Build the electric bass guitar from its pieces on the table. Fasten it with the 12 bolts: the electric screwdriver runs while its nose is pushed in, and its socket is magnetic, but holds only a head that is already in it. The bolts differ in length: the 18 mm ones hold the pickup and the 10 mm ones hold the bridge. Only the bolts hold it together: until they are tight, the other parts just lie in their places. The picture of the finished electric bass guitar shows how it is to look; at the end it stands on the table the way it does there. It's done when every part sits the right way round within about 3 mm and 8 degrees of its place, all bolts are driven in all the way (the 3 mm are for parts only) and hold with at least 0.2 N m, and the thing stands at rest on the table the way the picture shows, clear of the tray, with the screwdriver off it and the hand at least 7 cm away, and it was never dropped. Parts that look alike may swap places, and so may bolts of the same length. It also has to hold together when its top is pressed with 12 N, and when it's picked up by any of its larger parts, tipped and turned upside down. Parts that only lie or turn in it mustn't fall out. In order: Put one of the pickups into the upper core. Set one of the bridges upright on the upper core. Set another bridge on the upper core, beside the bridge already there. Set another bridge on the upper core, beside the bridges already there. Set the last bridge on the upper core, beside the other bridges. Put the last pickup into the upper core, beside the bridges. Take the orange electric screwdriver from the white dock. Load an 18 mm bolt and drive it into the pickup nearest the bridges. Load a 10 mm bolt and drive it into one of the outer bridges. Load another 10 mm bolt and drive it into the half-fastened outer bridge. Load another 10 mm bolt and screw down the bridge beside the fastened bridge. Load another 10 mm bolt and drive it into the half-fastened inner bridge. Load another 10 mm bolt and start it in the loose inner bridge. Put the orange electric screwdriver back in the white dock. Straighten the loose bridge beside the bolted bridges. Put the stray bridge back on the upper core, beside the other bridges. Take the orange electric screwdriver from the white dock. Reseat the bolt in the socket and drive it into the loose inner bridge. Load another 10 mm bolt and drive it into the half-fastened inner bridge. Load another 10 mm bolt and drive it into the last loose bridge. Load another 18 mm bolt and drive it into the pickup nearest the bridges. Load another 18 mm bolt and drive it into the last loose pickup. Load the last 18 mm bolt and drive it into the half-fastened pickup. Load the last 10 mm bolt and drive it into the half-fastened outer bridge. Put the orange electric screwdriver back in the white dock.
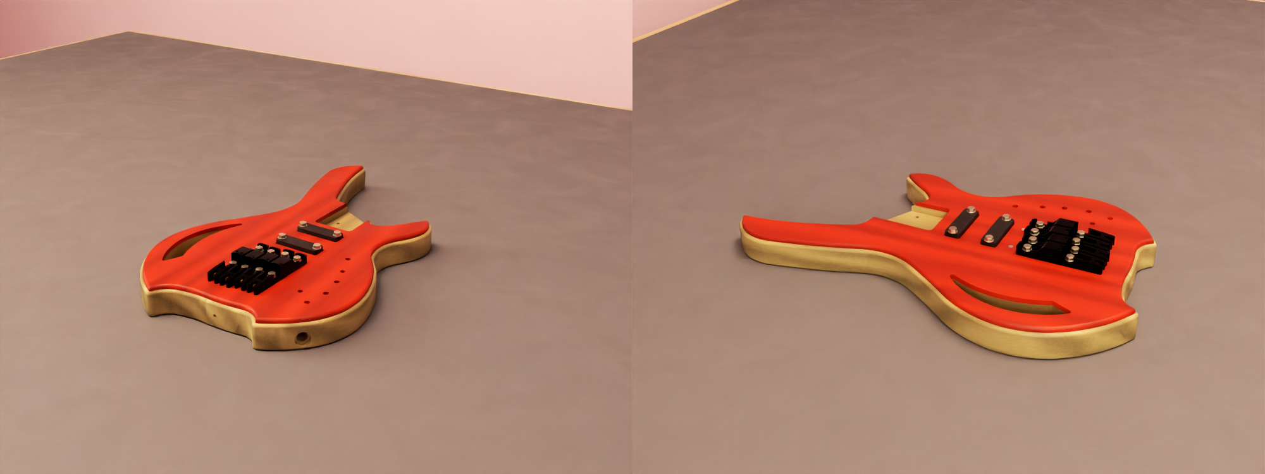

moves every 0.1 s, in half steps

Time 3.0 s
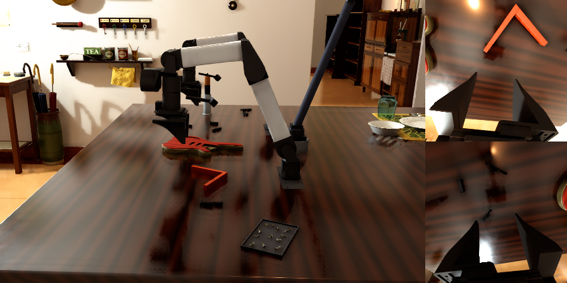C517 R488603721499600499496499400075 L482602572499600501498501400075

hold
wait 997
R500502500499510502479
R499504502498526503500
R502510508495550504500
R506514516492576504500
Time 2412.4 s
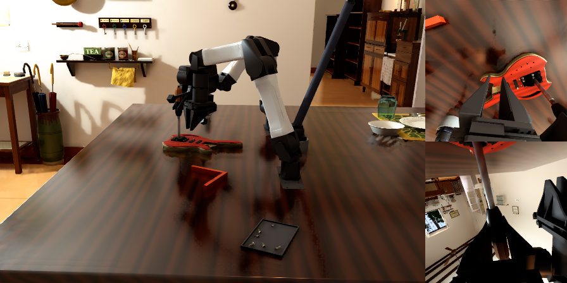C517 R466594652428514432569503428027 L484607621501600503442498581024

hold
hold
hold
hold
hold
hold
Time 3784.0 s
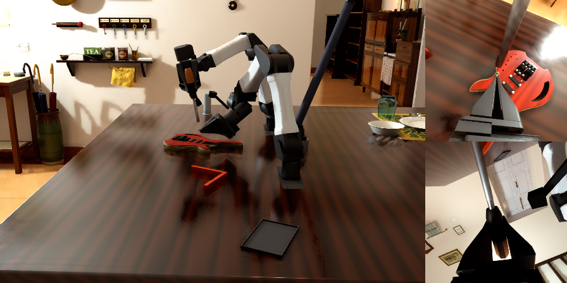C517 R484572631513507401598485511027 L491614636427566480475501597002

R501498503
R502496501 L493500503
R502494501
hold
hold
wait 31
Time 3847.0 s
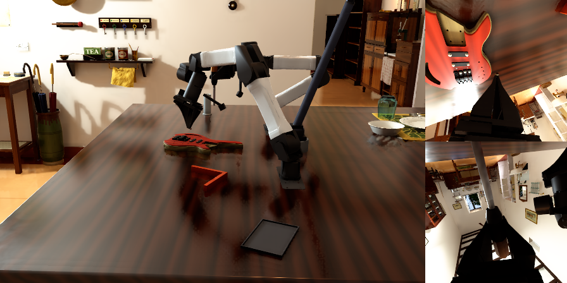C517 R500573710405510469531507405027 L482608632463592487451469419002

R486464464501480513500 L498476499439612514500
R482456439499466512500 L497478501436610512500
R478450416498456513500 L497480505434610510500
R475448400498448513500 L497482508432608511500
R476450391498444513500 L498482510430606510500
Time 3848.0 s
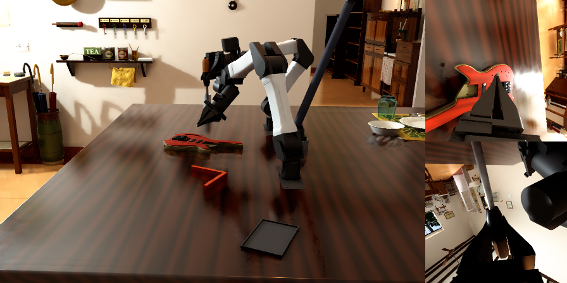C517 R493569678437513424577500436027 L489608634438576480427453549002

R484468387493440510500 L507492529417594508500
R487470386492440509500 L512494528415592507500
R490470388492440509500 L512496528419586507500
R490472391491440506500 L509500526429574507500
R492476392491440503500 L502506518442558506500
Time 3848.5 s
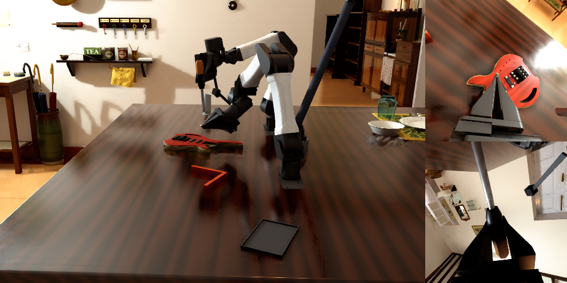C517 R489568657466512407594494465027 L494610637428567481464488593002

R494480393492440502500 L491512506459538506500
R496488393491440499500 L482516497475520505500
R500494395491442499500 L481512496488510504500
R502500399492444497500 L481506499
R500504412493450500500
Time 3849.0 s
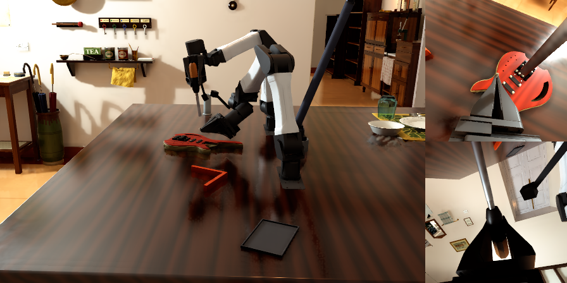C517 R486569637499509400599489498027 L492613636425564480475501597002

R500508430493460503500
R502518455495472504500
R502522477
R497520493495490507500
R493512500
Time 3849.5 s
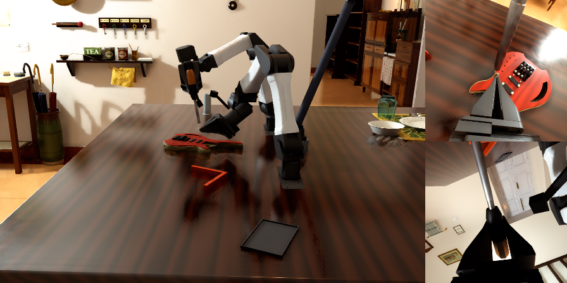C517 R485574630512508401599487510027 L491613636425563481475500597002

R496508502
R498502503
R501498503
hold
hold
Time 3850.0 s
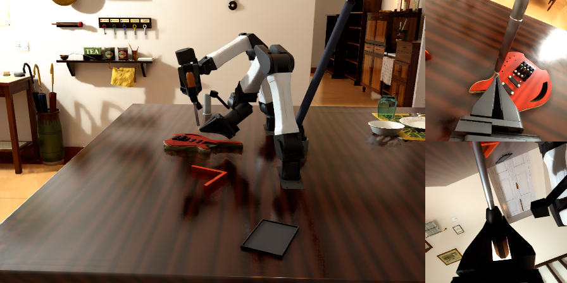C517 R485576631512508401599487511027 L491613636425563481475500597002

hold
hold
R501492498
hold
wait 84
L497498501499500502490
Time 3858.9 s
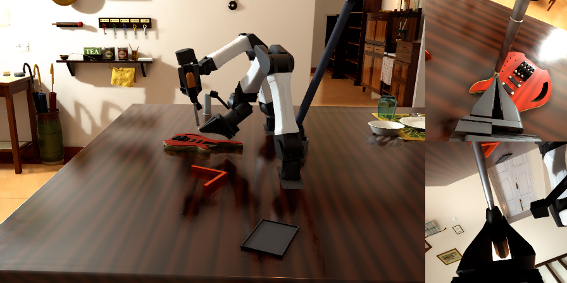C517 R485576631512508401599488511027 L491613636425563481475501597002

hold
hold
R502490501
R503490502
R507492505
R507494505
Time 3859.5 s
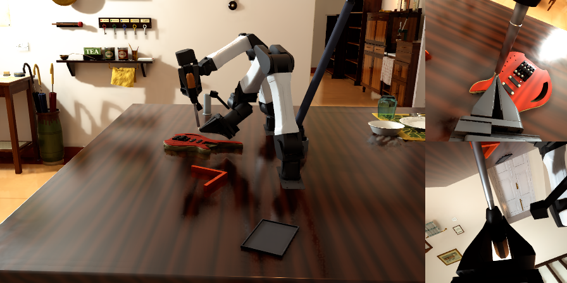C517 R485577631512508401599487511027 L491613636425563481475501597001

R505496503
R503496502496496509500
R499498502497496508500 L496494502499500504500
R499502502497496505500 L496492502
R499506502500496500500 L495488504500500507500
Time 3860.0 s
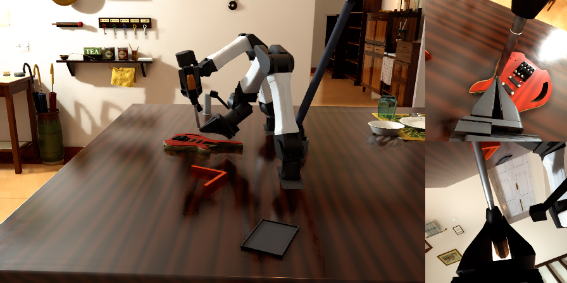C517 R485578632512508401599487511027 L491613636425563481475501597001

R500510500502496494500 L493484503
R500516500504498483500 L492482502500500510500
R498520499507498473500 L492480502500498510500
R494522498509498462500
R488524496513496453500 L492478502
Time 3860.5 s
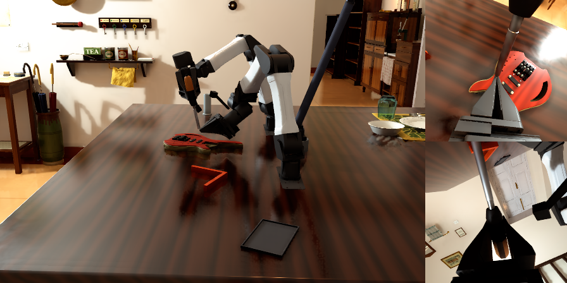C517 R484580631514508401597480512027 L491613637425564481476500597001

R485524494514494449500 L490478500
R485526494513494446500
R483526496513494446500
R485524497513494450500
R488520496 L490478498
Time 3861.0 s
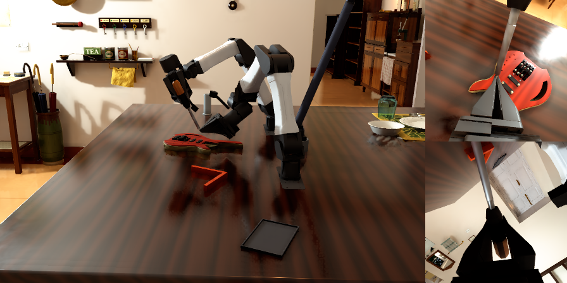C517 R477582629518510402590457512027 L491613637426564481476500597001

R495516497506496470500
R501512498
hold
hold
hold
hold
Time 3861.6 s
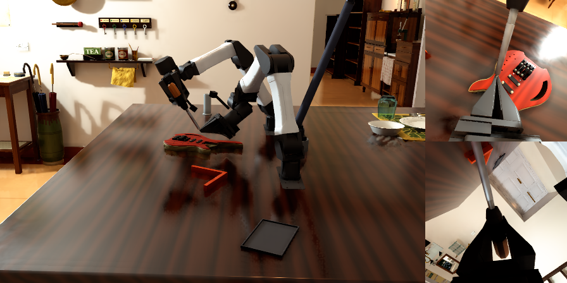C517 R475584629518511402586451511027 L491614637426565481476500597001

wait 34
R514504500500494493500 L488474499499496516500
R516504499 L487470498500496517500
R521508498501494491500 L482464497501496520500
R524512497502494490500 L481456496501494523500
R526516498504494488500 L478452497502494526500
R526514498503494485500 L478450497501494527500
R523512499 L480450498
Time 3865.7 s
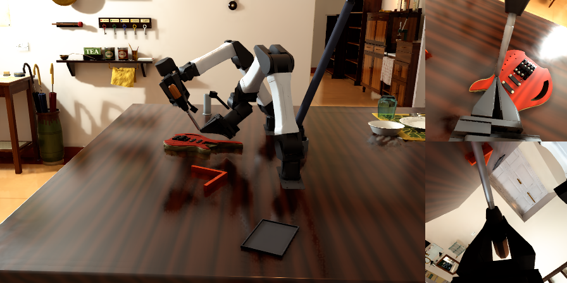C517 R476585629519511402586450511027 L491613637426565481476500597000

R518506498504496488500 L483456500500494524500
R513498499501496491500 L487466501501496520500
R510494500502496494500 L490476500500498514500
R507490500499498497500 L492482502499498512500
R506488502498498499500 L492484502
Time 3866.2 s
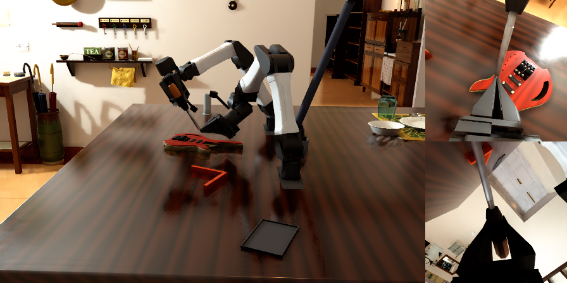C517 R476584628519511402586451511027 L492613637426564481476501597001

L493486503500500510500
hold
hold
L492484502
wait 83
L492484502499498509523
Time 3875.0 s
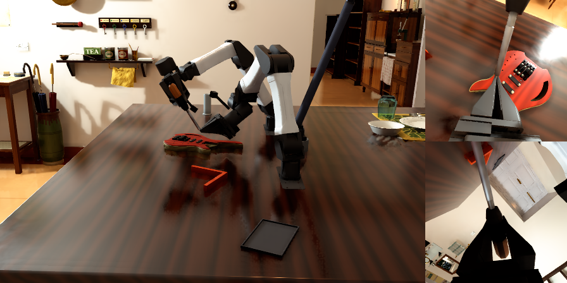C517 R476584629518511402587451511027 L492614637426564481476500597002

L492486502
R506490499 L494488501498500506500
R504488501499496502500 L497496501
R503488499 L500502500500500500500
R500490500498498503500 L500504500
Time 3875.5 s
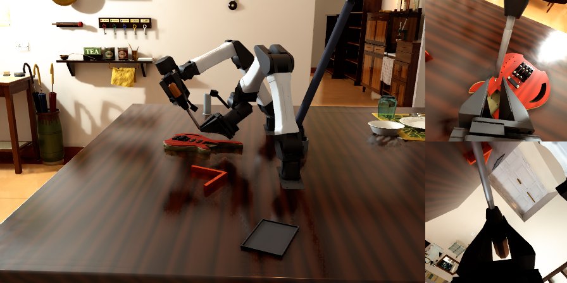C517 R476583629518511402587451511027 L491612637424562481475500597024

R493494500499500504500 L500506500498502499500
R480496501499504509500
R469492503499514519500 L500506500
R460484511499526529500
R460474523500540539500
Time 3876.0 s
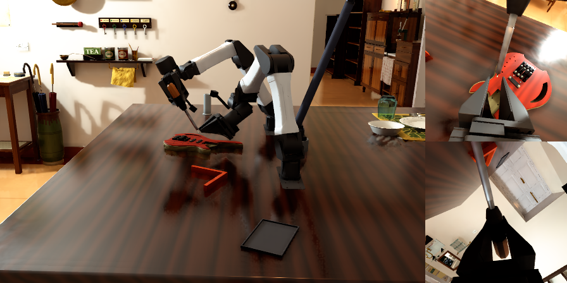C517 R473584630512513402589454505027 L491613636424563480476501597024

R461460539500550549500
R465456547501558554500
R469458552501562554500
R474460552501564554500
R472460554501566554500
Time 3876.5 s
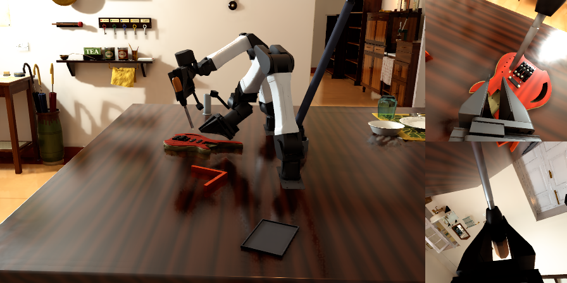C517 R473581639478516404593475474027 L491613636424563480476501597024

R474458555501568554500
R476456556501570554500
R478454556502568553500
R484454555501566552500
R487458550500560549500
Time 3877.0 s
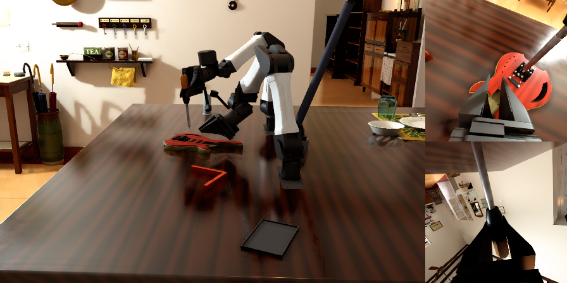C517 R475581647443512419582497442027 L491613636424563480476501597024

R493464541498550542500
R492472533498538535500
R487482525497524525500
R485488519497514518500
R485490514
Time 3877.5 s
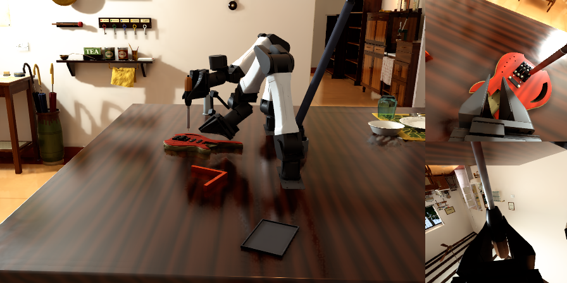C517 R476584652429509430570506429027 L491613636424563480476501597024

R490488508
R492486504
R492480502
hold
hold
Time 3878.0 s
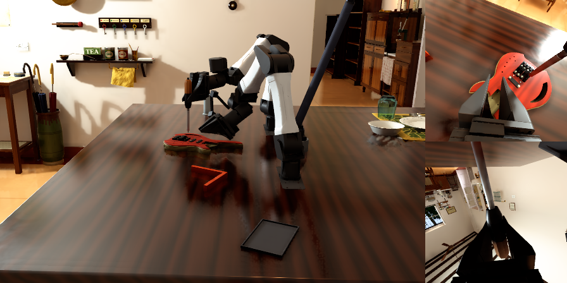C517 R475586654428509431570506429027 L491613636424563480476501597024

hold
hold
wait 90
R493470495494502513500
R496472492492502512500
R498476492490502510500
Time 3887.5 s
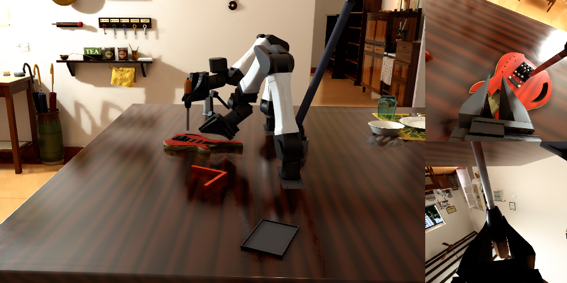C517 R475586653428509431570506429027 L491613636424563480476501597024

R498480492489502509500
R499484494
R497486498492500509500
R494482501
R493480503
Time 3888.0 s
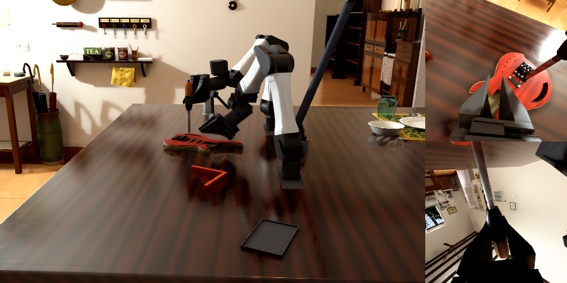C517 R476589653428509431569504428027 L491613636424563480476501597024

R492476502
R492476502
hold
hold
hold
hold
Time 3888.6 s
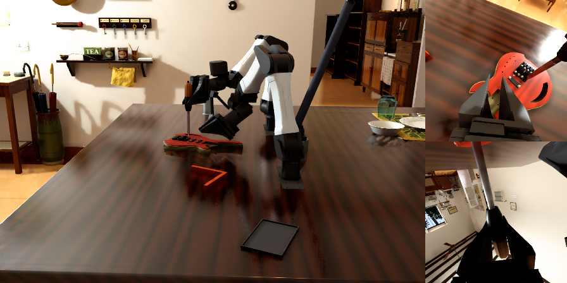C517 R476589654428509431569504428027 L491613636424563480476501597024

hold
R496472495
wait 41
L501500498501500496500
L508500481503498482500
L517496461507494466500
L528482432515486443500
L540472411523478421500
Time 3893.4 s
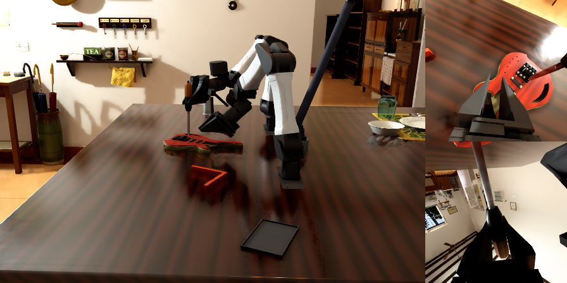C517 R476589654428509431569504428027 L491611633431569481473499596024

L544472409531472402500
L544482423536468391500
L524504451539464388500
L503518478541464395500
L482530497534470416500
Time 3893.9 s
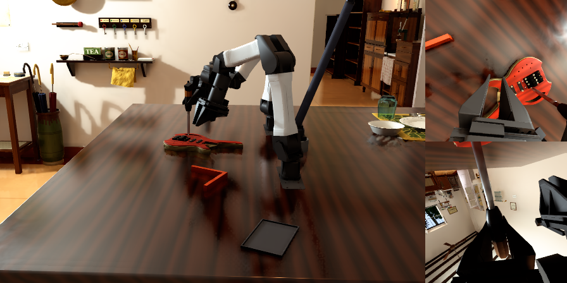C517 R476589654428509431569504428027 L487604621476597492451495587024

L473530503527478441500
L485522504516488463500
hold
hold
hold
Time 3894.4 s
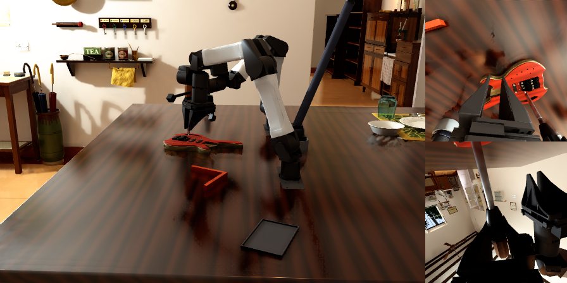C517 R476589654428509431569504428027 L482607621499600502441498580024

hold
hold
hold
hold
hold
L502502501
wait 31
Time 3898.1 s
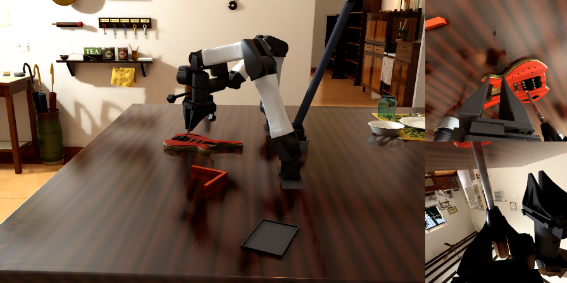C517 R476589654428509431569504428027 L483607621500600502441498580024

hold
hold
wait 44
R496472495
R495474497
R495476497
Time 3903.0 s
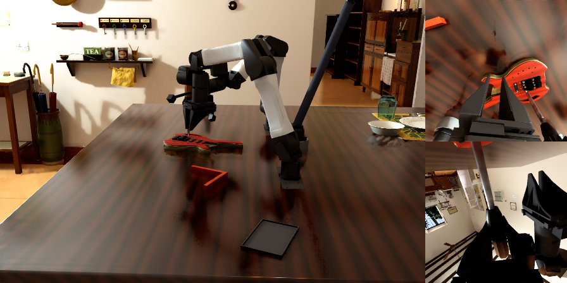C517 R476590654428509431569504428027 L483607621500600502441498580024

hold
R496478495
R496478495
R497480493
R497482493
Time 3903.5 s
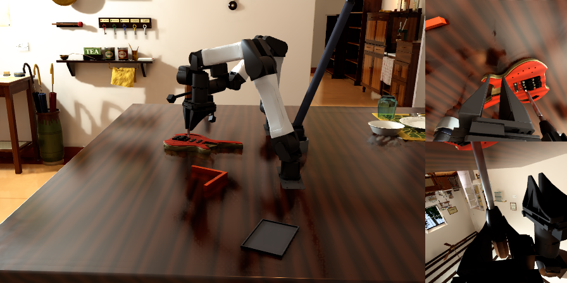C517 R476591654428509431569504428027 L483607621500600502441498580024

R496480495
R496480495
R496478495
R496480495
R496480495
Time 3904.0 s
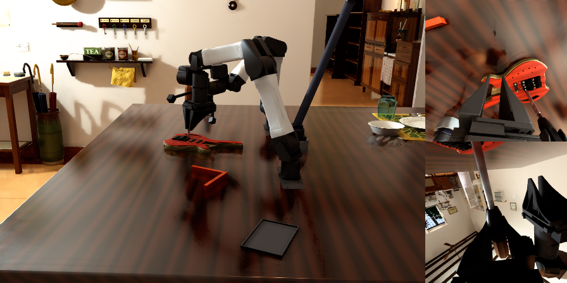C517 R476592654428509431569504428027 L483607621500600502441498580024

R497478493
hold
hold
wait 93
L502500501499502502500
L496484499494504520500
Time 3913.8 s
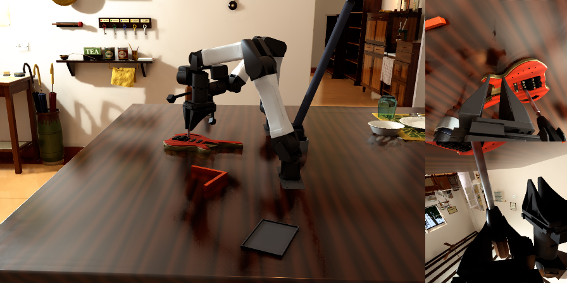C517 R476593654428508431570505428027 L483607621500600502441498581024

L491466499486508541500
L494446501478516570500
L500440507472522593500
L503458527467526601500
L501482552465528603500
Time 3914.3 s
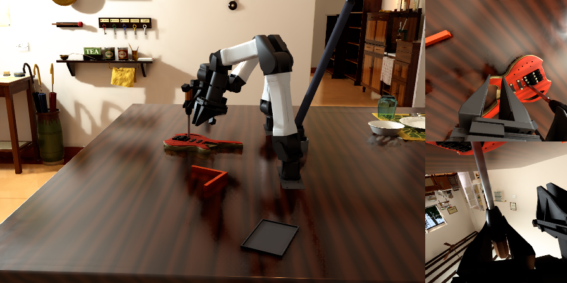C517 R476593654428508431570505428027 L489603622471595492455493589024

L493516578465528593500
R495474497 L490538588468528578500
L490548578475522558500
L492544560481516538500
L493526539488510524500
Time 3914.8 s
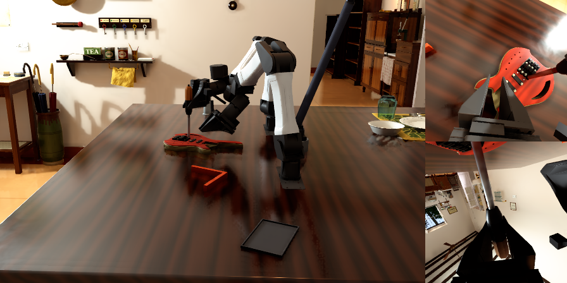C517 R476593654428508431570505428027 L492613635436574482475501597024

hold
hold
hold
hold
hold
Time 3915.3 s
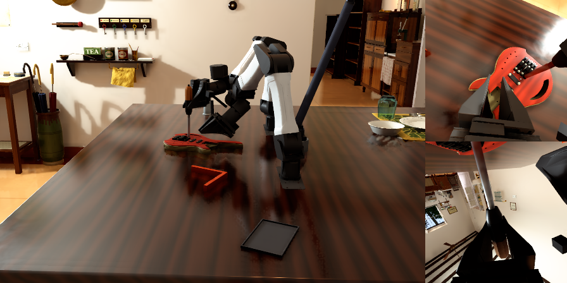C517 R476593654428508431569505428027 L491614637431571482476501597024

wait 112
R495474497
R492474497
hold
hold
hold
R493474495
hold
hold
hold
R495472494
hold
hold
hold
hold
hold
hold
hold
hold
hold
hold
hold
hold
hold
hold
hold
hold
hold
hold
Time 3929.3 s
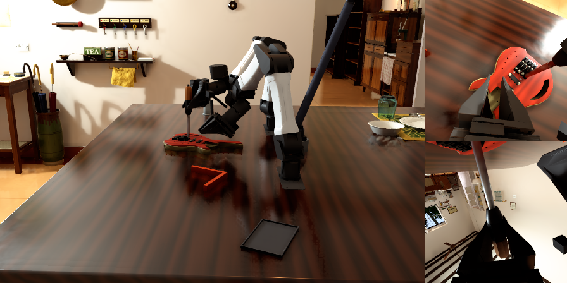C517 R476593654428508431569505428027 L491614637431571482476501597024

hold
hold
hold
hold
hold
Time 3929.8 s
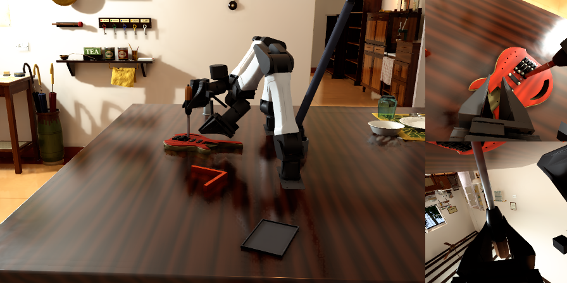C517 R476593654428508431569505428027 L491614637431571482476501597024

hold
hold
hold
hold
hold
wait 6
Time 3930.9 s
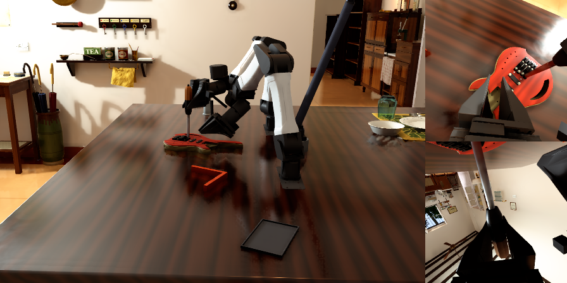C517 R476593654428508431569505428027 L491614637431571482476501597024

hold
hold
hold
hold
hold
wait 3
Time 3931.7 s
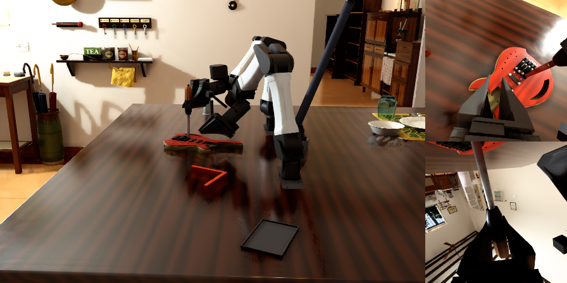C517 R476593654428508431569505428027 L491614637431571482476501597024

hold
hold
hold
hold
hold
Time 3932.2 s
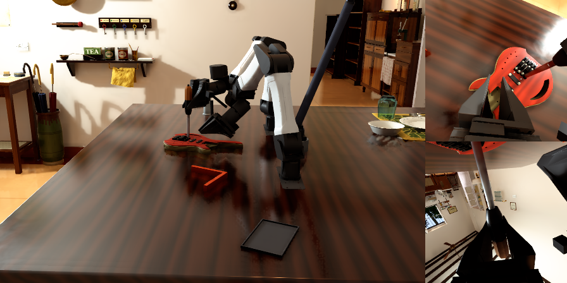C517 R476593654428508431569505428027 L491614637431571482476501597024

hold
hold
hold
hold
hold
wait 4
